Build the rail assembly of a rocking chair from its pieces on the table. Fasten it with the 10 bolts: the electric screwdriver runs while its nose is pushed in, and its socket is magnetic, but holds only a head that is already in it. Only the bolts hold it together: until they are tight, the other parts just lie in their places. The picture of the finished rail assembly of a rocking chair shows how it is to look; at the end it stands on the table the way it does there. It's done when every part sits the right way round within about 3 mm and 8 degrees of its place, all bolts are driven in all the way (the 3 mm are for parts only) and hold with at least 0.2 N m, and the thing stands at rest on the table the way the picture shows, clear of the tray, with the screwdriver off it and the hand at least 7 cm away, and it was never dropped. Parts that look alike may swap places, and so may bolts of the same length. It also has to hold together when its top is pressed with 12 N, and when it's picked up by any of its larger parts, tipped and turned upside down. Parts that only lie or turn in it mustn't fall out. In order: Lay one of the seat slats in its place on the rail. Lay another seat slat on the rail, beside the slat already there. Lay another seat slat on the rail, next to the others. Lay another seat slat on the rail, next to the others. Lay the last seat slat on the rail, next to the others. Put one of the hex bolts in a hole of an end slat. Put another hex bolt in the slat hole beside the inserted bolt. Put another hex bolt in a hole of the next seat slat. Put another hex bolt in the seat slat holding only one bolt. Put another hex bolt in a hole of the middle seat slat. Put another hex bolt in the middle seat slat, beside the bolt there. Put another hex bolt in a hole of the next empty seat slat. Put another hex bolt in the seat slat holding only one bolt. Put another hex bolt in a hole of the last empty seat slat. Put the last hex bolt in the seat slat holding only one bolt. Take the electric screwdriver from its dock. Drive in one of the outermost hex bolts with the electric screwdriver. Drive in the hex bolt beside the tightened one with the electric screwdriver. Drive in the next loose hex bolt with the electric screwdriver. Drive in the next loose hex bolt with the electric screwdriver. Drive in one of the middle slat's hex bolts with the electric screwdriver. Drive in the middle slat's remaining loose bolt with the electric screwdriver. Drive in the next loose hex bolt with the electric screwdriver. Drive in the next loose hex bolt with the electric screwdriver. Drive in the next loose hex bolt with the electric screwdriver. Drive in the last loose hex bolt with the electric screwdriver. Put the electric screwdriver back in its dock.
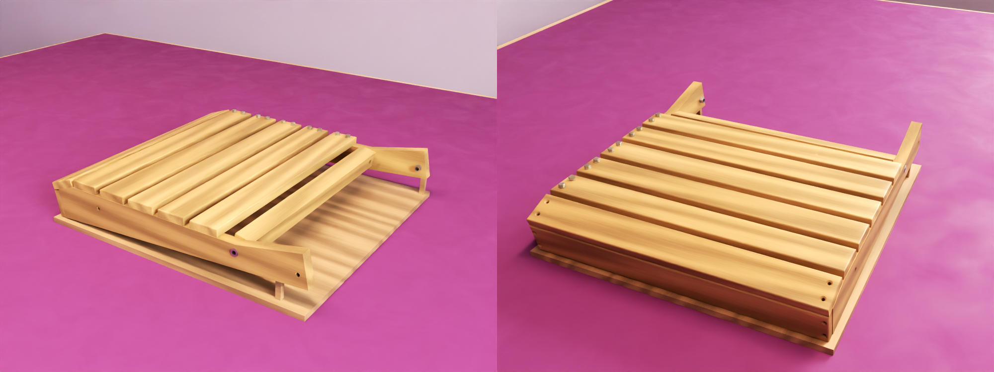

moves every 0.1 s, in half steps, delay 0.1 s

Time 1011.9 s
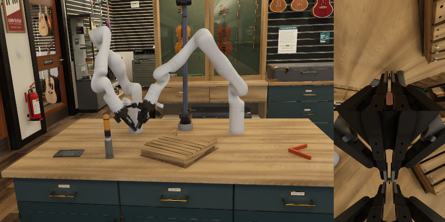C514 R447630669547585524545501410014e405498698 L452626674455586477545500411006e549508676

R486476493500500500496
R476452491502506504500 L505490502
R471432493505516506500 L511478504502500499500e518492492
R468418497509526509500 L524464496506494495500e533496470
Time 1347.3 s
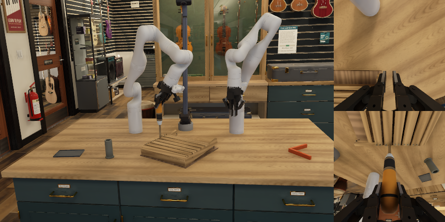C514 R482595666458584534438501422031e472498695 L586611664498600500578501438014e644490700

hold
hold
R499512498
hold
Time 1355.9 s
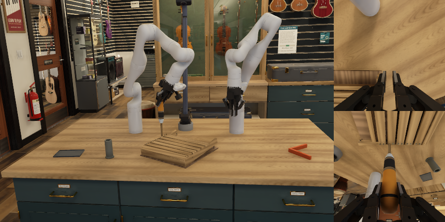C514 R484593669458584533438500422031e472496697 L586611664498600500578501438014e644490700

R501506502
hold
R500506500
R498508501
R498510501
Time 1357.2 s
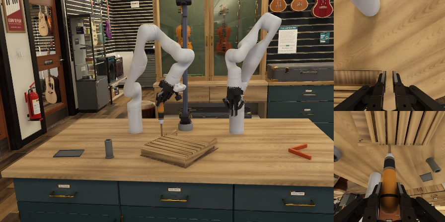C514 R484594669458584534438500422031e473497698 L586611664498600500578501438014e644490700

hold
hold
hold
hold
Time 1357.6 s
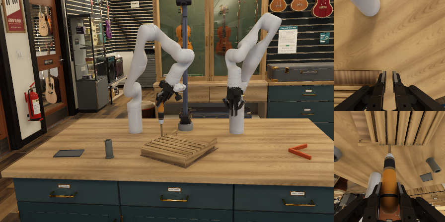C514 R484594669458584534438500422031e473497698 L586611664498600500578501438014e644490700

R500510500
hold
R500510500
hold
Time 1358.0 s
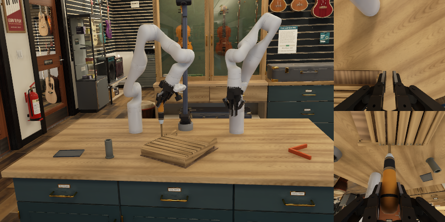C514 R484595669458584534438500422031e473497698 L586611664498600500578501438014e644490700

R500510500
hold
R500510500
hold
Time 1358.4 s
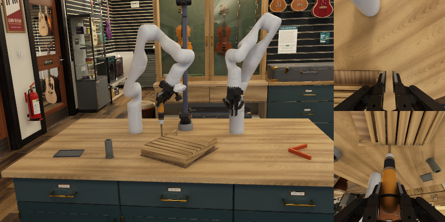C514 R484595669458584534438500422031e473497697 L586611664498600500578501438014e644490700

R500512500
hold
hold
hold
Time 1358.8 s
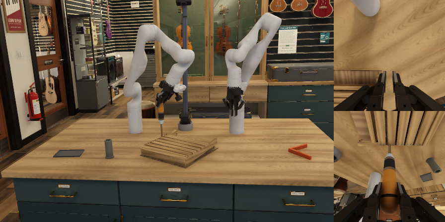C514 R484595669458584534438500422031e473497697 L586611664498600500578501438014e644490700

hold
hold
R500512500
hold
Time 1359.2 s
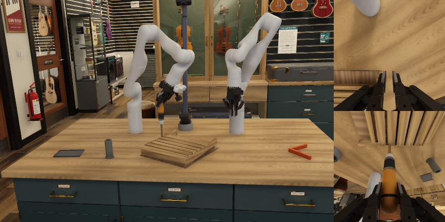C514 R484595669458584534438500422031e473497697 L586611664498600500578501438014e644490700

hold
hold
hold
R500512500
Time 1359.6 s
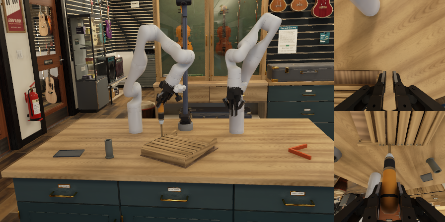C514 R484595669458584534438500422031e473497697 L586611664498600500578501438014e644490700

hold
hold
R500512500
hold
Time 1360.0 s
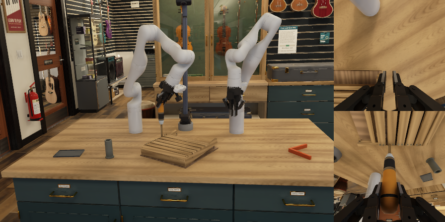C514 R484595669457584534438500422031e473497697 L586611664498600500578501438014e644490700

R500512500
R500514500
hold
hold
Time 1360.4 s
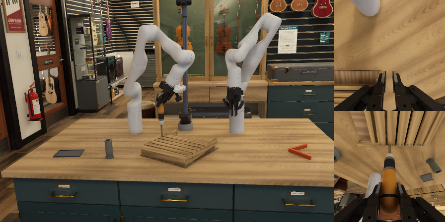C514 R484595669457584534438500422031e473497697 L586611664498600500578501438014e644490700

R500514500
hold
hold
hold
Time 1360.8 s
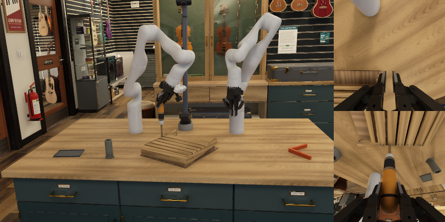C514 R484596669457584534438500422031e473497697 L586611664498600500578501438014e644490700

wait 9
R500508500
R500500500
R500488500
R500478500
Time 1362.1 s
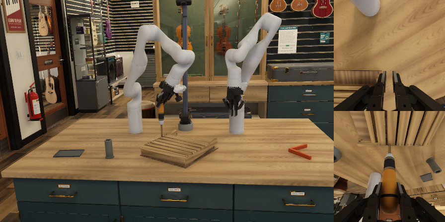C514 R484595669457584534438500422031e473497697 L586611664498600500578501438014e644490700

R506470508
R513462518
R516474526
R515482524
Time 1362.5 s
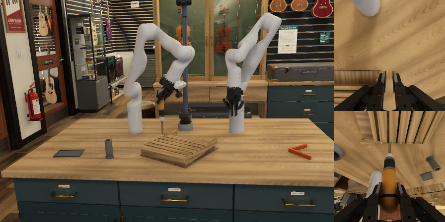C514 R485590671458584534438500422031e472495699 L586611664498600500578501438014e644490700

R509490516
hold
hold
hold
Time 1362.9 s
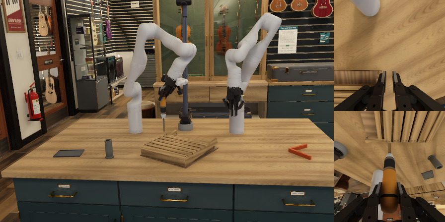C514 R487588674458584534438500422031e472494702 L586611664498600500578501438014e644490700

hold
hold
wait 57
R500500500
R502508499
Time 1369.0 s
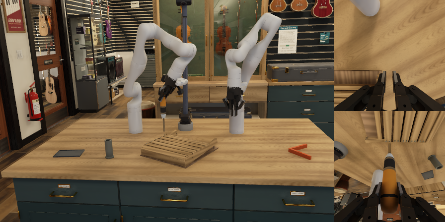C514 R487588674458584534438500422031e472494701 L586611664498600500578501438014e644490700

R504514498
R504516500
R504514500
R503510501
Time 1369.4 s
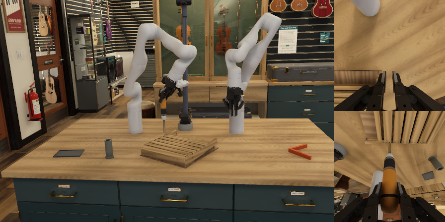C514 R488591674458584534438500422031e473495700 L586611664498600500578501438014e644490700

R502508499
R502504499
R500504500
R500504500
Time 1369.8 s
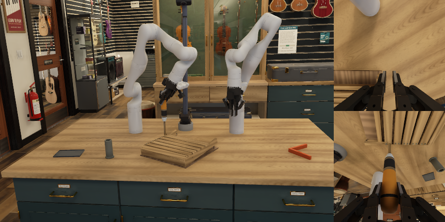C514 R488592674458584534438500422031e474496700 L586611664498600500578501438014e644490700

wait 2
R500504500
hold
R500506500
hold
R500506500
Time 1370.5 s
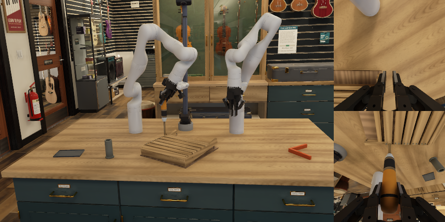C514 R488593674458584534438500422031e474496700 L586611664498600500578501438014e644490700

R500506500
R500508500
hold
R500506500
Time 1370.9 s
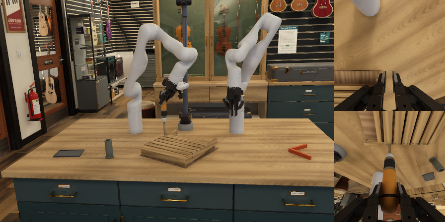C514 R488593674458584534438500422031e474496700 L586611664498600500578501438014e644490700

hold
R500506500
R500506500
hold
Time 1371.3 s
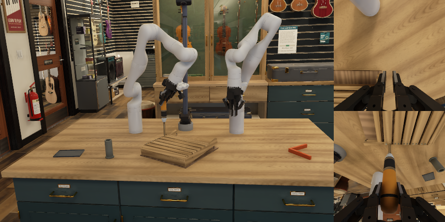C514 R488593674457584534438500422031e474496700 L586611664498600500578501438014e644490700

R500510500
R500510500
R501512502
R501512502
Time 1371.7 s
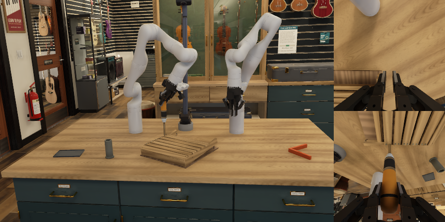C514 R488594674458584534438500422031e474496699 L586611664498600500578501438014e644490700

R501512502
hold
hold
hold
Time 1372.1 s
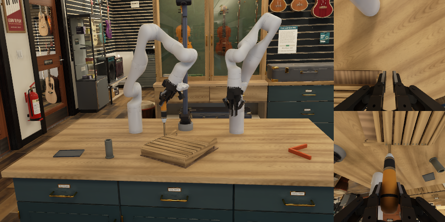C514 R488594674457584534438500422031e474496700 L586611664498600500578501438014e644490700

hold
hold
R500510500
hold
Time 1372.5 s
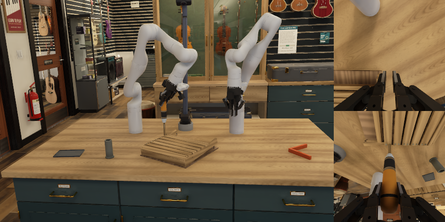C514 R488594674457584534438500422031e474496699 L586611664498600500578501438014e644490700

hold
R499510498
hold
hold
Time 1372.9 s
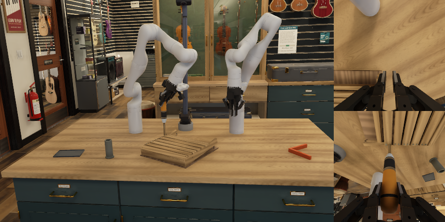C514 R488594674458584534438500422031e474496699 L586611664498600500578501438014e644490700

R500510500
hold
R500510500
hold
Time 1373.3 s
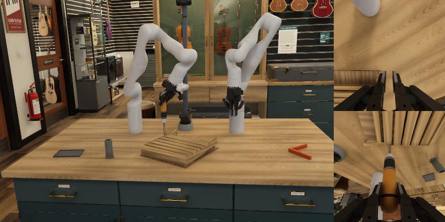C514 R488595674458584534438500422031e474496699 L586611664498600500578501438014e644490700

R501510502
hold
hold
R500510500
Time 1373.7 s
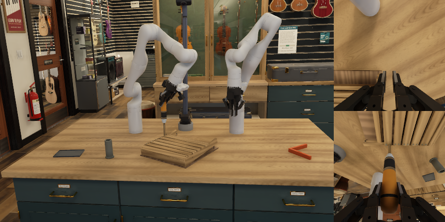C514 R488595674457584534438500422031e474496699 L586611664498600500578501438014e644490700

hold
R500512500
hold
hold
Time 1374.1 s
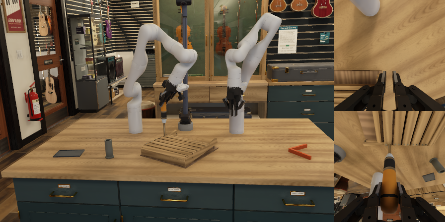C514 R488595674458584534438500422031e474496699 L586611664498600500578501438014e644490700

hold
hold
R501512502
hold
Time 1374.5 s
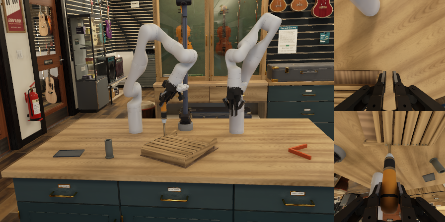C514 R488595674457584534438500422031e474496699 L586611664498600500578501438014e644490700

hold
R500512500
hold
hold
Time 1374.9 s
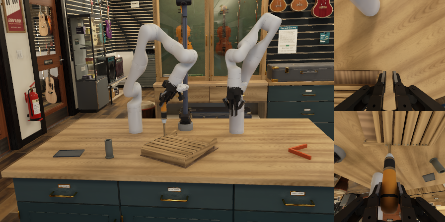C514 R488595674457584534438500422031e475496699 L586611664498600500578501438014e644490700

R499512503
hold
hold
R500514500
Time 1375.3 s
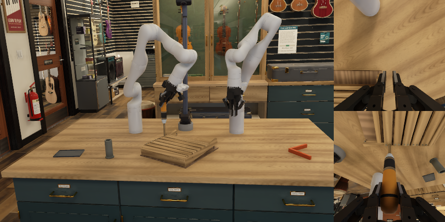C514 R488595674458584534438500422031e474496699 L586611664498600500578501438014e644490700

hold
hold
hold
hold
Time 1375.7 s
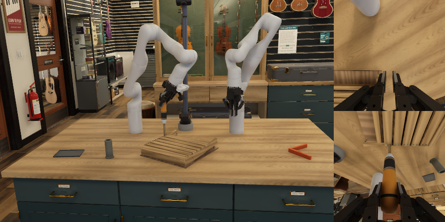C514 R488596674458584534438500422031e475496699 L586611664498600500578501438014e644490700

hold
R500514500
hold
hold
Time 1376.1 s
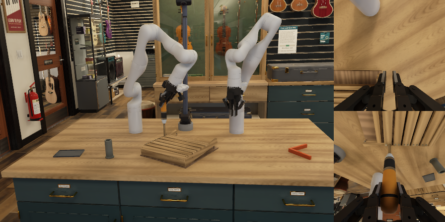C514 R488596674457584534438500422031e475497699 L586611664498600500578501438014e644490700

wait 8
R500510500
R500504500
R500498500
R500488500
R502480504
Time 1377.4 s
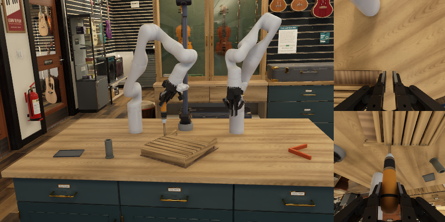C514 R488594674458584534438500422031e474496699 L586611664498600500578501438014e644490700

R504468509
R508460514
R507472515
R506484513
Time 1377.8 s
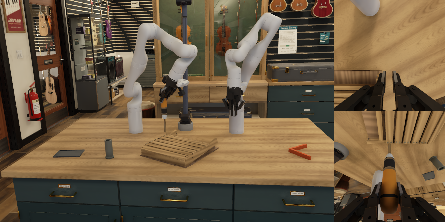C514 R489589676458584534438500422031e473495701 L586611664498600500578501438014e644490700

hold
R501496502
hold
hold
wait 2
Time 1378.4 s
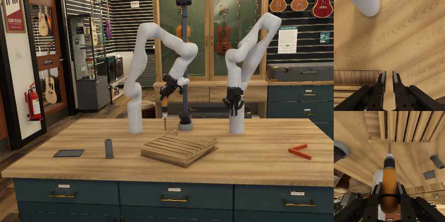C514 R490588677458584534438500422031e473494703 L586611664498600500578501438014e644490700

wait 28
R500500500
R502508499
R504516498
R504518498
R504514498
